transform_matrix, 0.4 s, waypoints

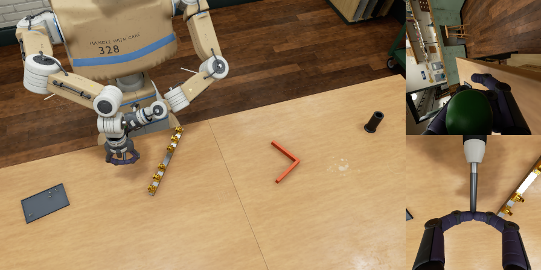R 470 -143 95, -1 0 -100, 27 96 0, 0, tips 0 -7 130, 0 6 130. L 289 -166 65, -22 -88 -43, 12 41 -90, 0, tips 0 4 140, 0 19 67. Base. Camera 1150 -151 1131, -54 24 -81, 40 92 1
right matrix: -0.964 0.265 -0.006 0.470 0.265 0.964 0.002 -0.143 0.006 0.000 -1.000 0.095; gripper: 0.000; thumb: 0.000 -0.007 0.130; index: 0.000 0.006 0.130
left matrix: -0.969 0.120 -0.218 0.289 0.248 0.412 -0.877 -0.166 -0.015 -0.903 -0.429 0.065; gripper: 0.000; thumb: 0.000 0.004 0.140; index: 0.000 0.019 0.067
base: 0.000 0.000 0.000

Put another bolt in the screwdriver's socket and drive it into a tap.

right matrix: -0.965 0.263 -0.008 0.468 0.263 0.965 0.002 -0.142 0.009 0.000 -1.000 0.094; thumb: 0.000 -0.003 0.128; index: 0.000 -0.003 0.124
left matrix: -0.968 0.124 -0.220 0.295 0.252 0.417 -0.873 -0.167 -0.016 -0.900 -0.435 0.066; thumb: 0.000 -0.003 0.138; index: -0.002 -0.011 0.020
